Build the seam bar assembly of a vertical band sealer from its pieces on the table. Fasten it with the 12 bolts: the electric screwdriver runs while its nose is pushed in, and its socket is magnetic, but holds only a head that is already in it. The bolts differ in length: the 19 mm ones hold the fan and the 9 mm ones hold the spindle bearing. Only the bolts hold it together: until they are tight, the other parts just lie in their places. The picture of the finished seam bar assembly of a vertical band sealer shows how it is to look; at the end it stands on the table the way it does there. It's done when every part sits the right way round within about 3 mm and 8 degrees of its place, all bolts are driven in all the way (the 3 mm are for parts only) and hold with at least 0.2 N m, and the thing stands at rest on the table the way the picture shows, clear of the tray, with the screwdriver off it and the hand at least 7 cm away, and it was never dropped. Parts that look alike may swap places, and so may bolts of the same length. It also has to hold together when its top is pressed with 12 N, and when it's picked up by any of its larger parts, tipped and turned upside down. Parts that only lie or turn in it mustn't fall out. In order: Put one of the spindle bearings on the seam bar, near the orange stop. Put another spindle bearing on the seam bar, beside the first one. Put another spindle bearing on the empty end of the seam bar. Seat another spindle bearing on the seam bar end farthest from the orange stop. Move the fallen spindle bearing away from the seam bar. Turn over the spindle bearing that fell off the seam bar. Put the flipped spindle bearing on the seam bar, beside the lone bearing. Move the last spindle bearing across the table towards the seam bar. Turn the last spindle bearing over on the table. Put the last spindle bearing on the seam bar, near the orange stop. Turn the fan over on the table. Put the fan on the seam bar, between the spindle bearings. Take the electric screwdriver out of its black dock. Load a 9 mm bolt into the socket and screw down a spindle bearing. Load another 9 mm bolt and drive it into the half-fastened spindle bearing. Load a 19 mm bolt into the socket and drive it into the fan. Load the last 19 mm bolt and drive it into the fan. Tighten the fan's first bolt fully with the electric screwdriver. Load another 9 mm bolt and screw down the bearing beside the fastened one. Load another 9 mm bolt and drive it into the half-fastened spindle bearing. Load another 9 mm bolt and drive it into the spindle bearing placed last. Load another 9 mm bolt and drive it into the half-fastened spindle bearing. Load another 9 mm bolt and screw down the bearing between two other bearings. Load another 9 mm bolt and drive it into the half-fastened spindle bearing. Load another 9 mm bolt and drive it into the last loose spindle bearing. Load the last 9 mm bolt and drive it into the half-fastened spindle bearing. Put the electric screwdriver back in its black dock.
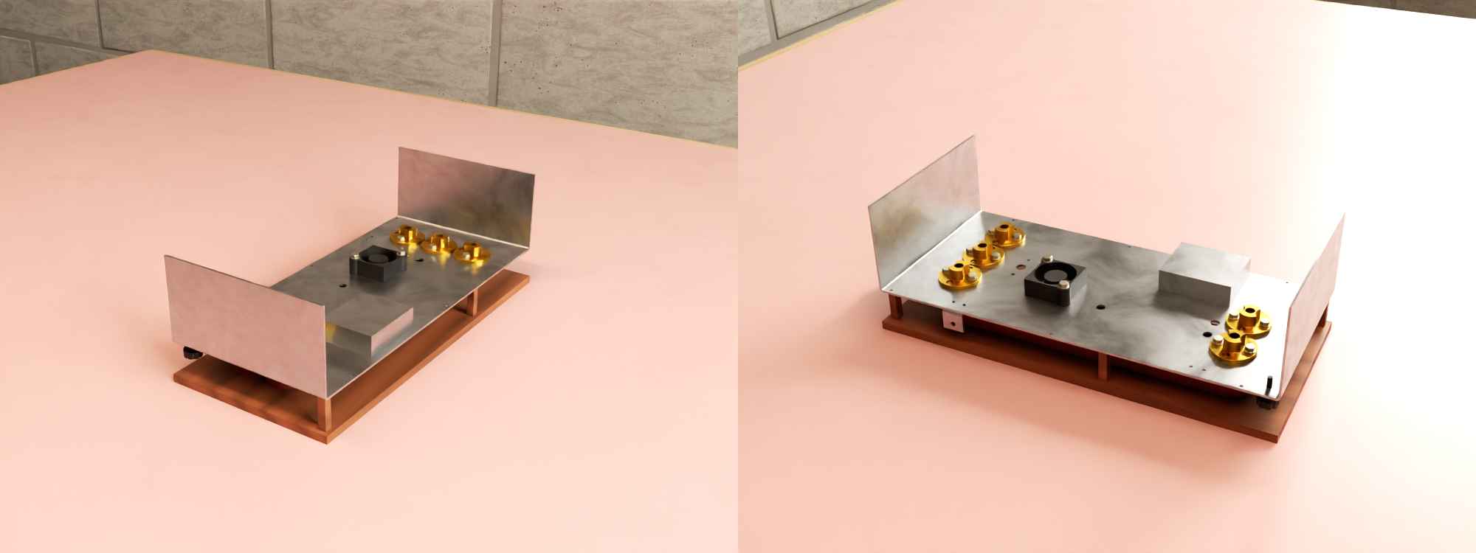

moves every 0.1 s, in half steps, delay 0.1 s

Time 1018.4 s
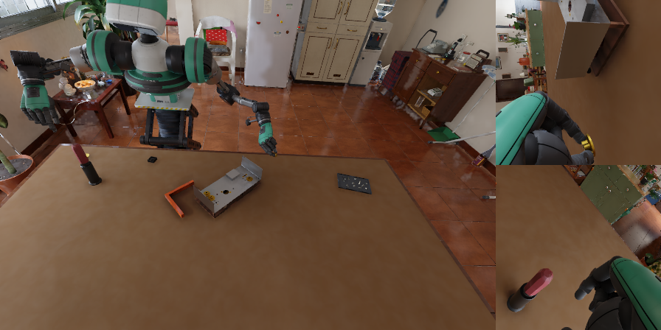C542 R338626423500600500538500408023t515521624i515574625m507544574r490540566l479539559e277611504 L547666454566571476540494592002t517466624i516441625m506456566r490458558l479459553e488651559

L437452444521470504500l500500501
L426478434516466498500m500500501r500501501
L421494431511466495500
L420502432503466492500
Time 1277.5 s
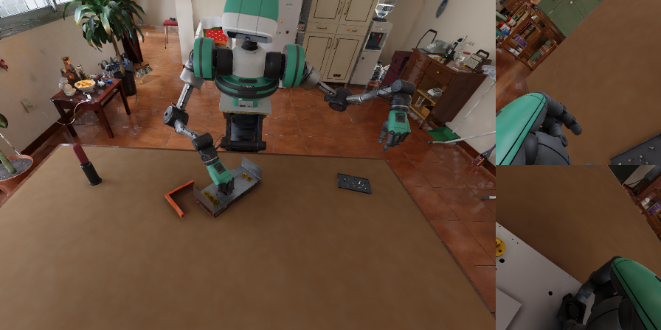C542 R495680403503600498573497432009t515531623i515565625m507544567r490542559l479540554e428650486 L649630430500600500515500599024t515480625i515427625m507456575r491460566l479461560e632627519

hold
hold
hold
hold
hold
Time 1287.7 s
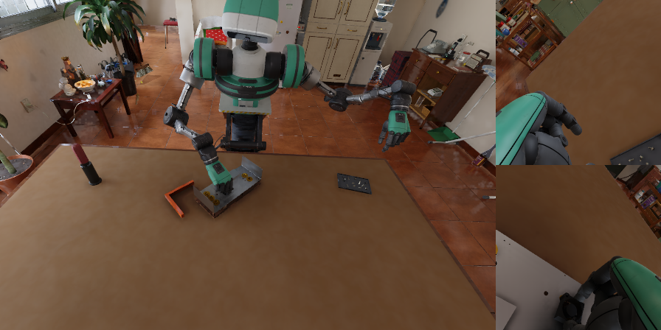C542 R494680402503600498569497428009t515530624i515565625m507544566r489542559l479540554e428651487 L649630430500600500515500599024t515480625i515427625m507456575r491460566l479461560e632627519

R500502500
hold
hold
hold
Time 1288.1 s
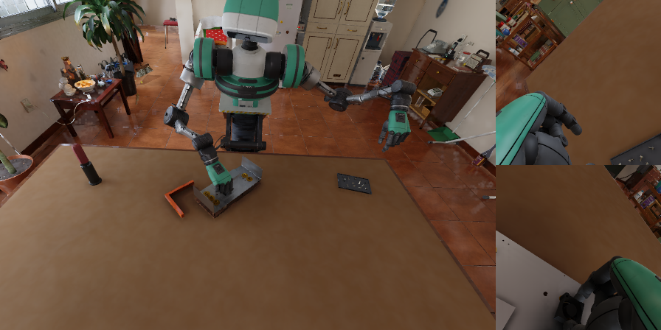C542 R494680402503600498569496428009t515530624i515565625m507544566r490542559l479540554e428651487 L649630430500600500515500599024t515480625i515427625m507456575r491460566l479461560e632627519

R500502500
hold
hold
hold
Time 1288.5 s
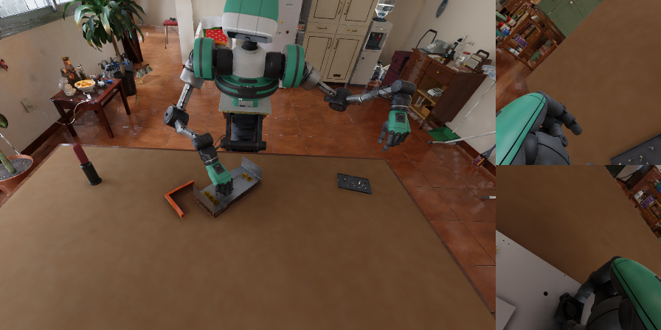C542 R494680402503600498569496428009t515530624i515565625m507544566r490542559l479540554e428651487 L649630430500600500515500599024t515480625i515427625m507456575r491460566l479461560e632627519

hold
hold
hold
hold
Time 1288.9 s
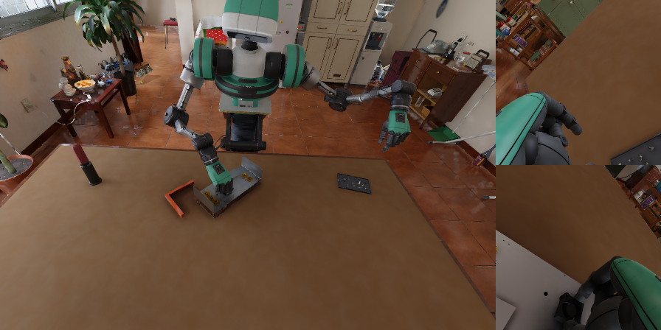C542 R494680402503600498569496428009t515530624i515565625m507544567r490542559l479540554e428651487 L649630430500600500515500599024t515480625i515427625m507456575r491460566l479461560e632627519

hold
hold
hold
hold
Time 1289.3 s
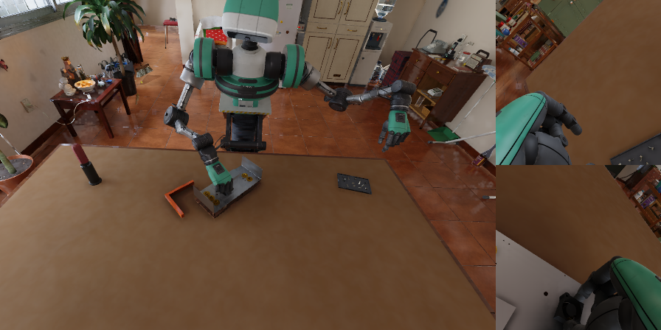C542 R494680402503600498569497428009t515530624i515565625m507544566r490542559l479540554e428651487 L649630430500600500515500599024t515480625i515427625m507456575r491460566l479461560e632627519

hold
hold
hold
hold
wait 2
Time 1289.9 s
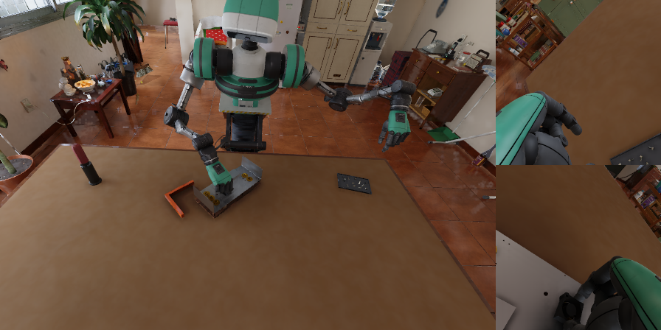C542 R494680402503600498569497428009t515530624i515565625m507544566r490542559l479540554e428651487 L649630430500600500515500599024t515480625i515427625m507456575r491460566l479461560e632627519

hold
hold
hold
hold
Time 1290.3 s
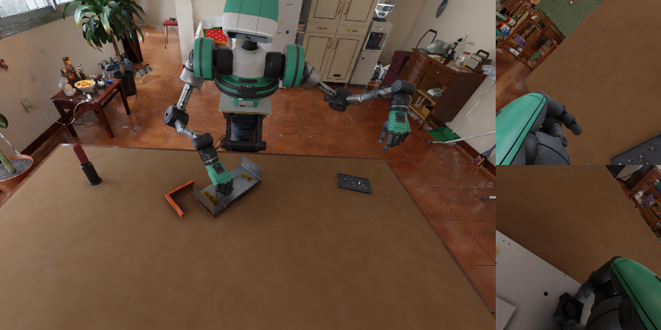C542 R494680402503600498569497428009t515530624i515565625m507544566r490542559l479540554e428651487 L649630430500600500515500599024t515480625i515427625m507456575r491460566l479461560e632627519

hold
hold
hold
hold
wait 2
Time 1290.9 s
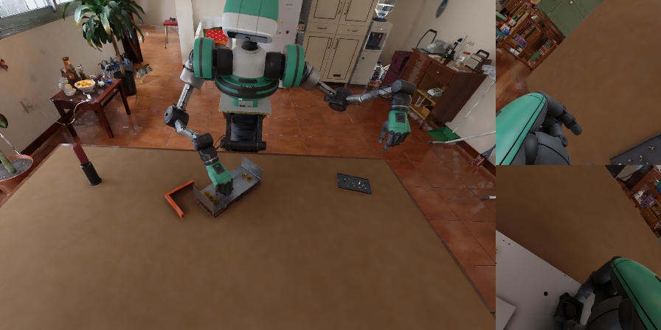C542 R494680402503600498569496428009t515530624i515565625m507544566r490542559l479540554e428651487 L649630430500600500515500599024t515480625i515427625m507456575r491460566l479461560e632627519

hold
hold
hold
hold
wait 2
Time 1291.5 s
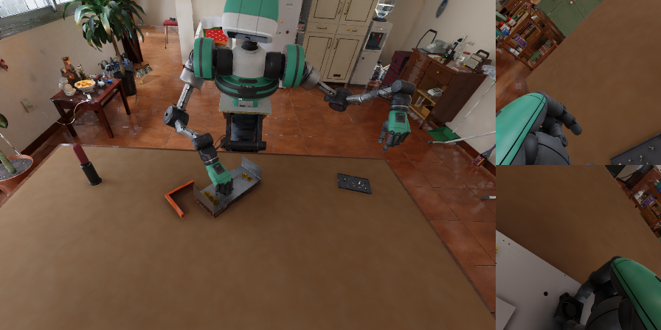C542 R494680402503600498569496428009t515530624i515565625m507544566r490542559l479540554e428651487 L649630430500600500515500599024t515480625i515427625m507456575r491460566l479461560e632627519

hold
hold
hold
hold
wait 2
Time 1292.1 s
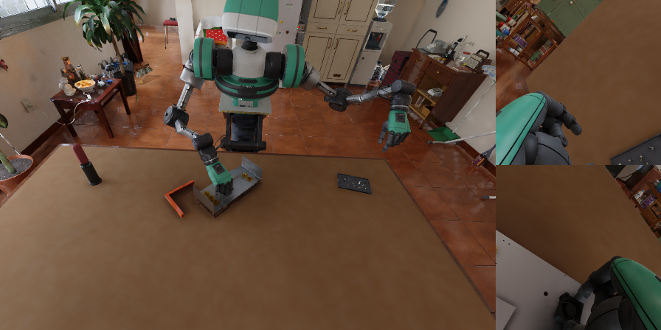C542 R494680402503600498569497428009t515530624i515565625m507544566r490542559l479540554e428651487 L649630430500600500515500599024t515480625i515427625m507456575r491460566l479461560e632627519

hold
hold
hold
hold
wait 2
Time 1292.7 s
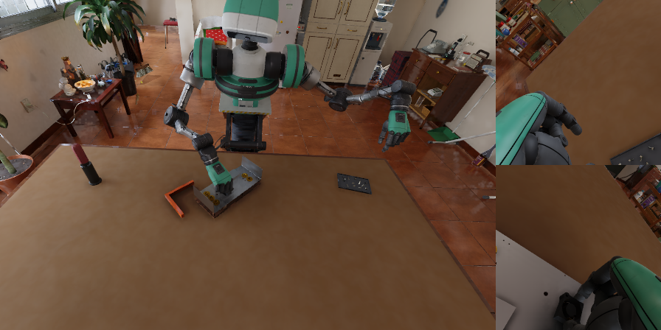C542 R494680402503600498569496428009t515530624i515565625m507544567r490542559l479540554e428651487 L649630430500600500515500599024t515480625i515427625m507456575r491460566l479461560e632627519

hold
hold
hold
hold
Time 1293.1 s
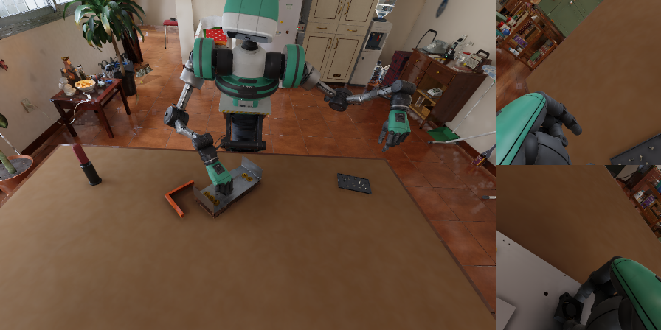C542 R494680402503600498569497428009t515530624i515565625m507544566r490542559l479540554e428651487 L649630430500600500515500599024t515480625i515427625m507456575r491460566l479461560e632627519

hold
hold
hold
hold
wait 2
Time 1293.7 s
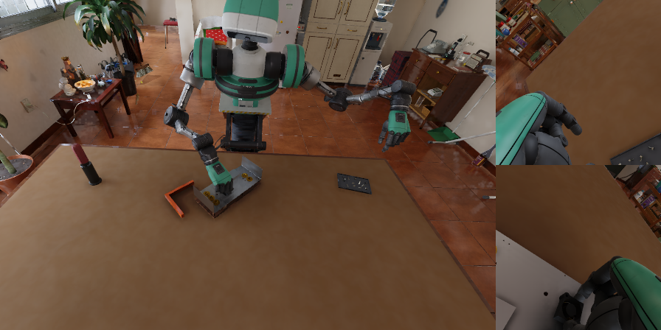C542 R494680402503600498569496428009t515530624i515565625m507544566r490542559l479540554e428651487 L649630430500600500515500599024t515480625i515427625m507456575r491460566l479461560e632627519

hold
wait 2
Ri500496499
Rt500501500i500498500
Rt500499500i500501500m500500501r500500501l500500501
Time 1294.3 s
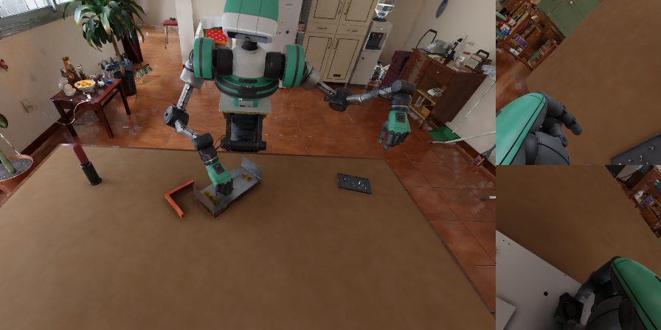C542 R494680402503600498569497428009t515530624i515565625m507544567r490542559l479540554e428651487 L649630430500600500515500599024t515480625i515427625m507456575r491460566l479461560e632627519

Rt500497500i500502500
Rt500496500i500503500
Rt500495500i500504500m500500501
Rt500493501i500505500m500499503r500499503l500499502
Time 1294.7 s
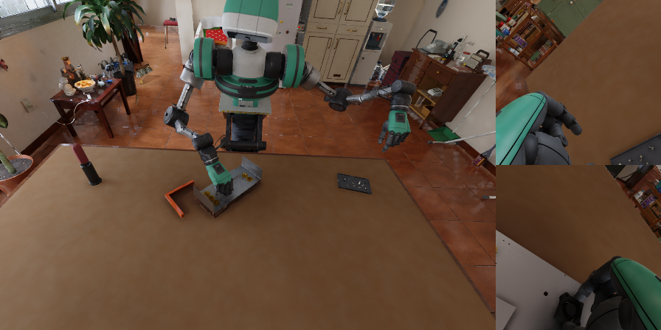C542 R494680402503600498569497428014t515527624i515568625m507544567r490542560l479540555e428651487 L649630430500600500515500599024t515480625i515427625m507456575r491460566l479461560e632627519

Rm500499505r500499504l500499503
Rt500496501r500499504l500499503
Ri500501500m500500503r500500503l500500503
hold
R500504500
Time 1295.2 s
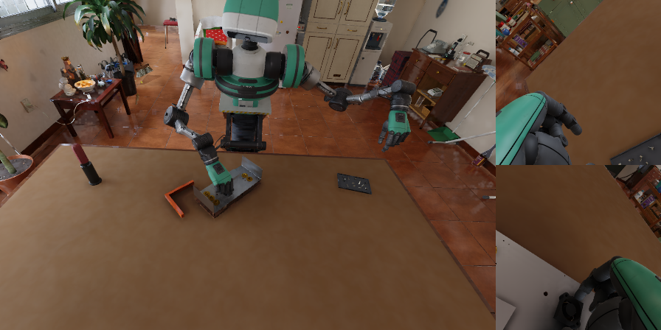C542 R494680402503600498569497428022t515521624i515573625m507543572r490540564l479539558e428651487 L649630430500600500515500599024t515480625i515427625m507456575r491460566l479461560e632627519

Rm500501501
R500500500
R500496500
R500488500
R500478500
R500466500
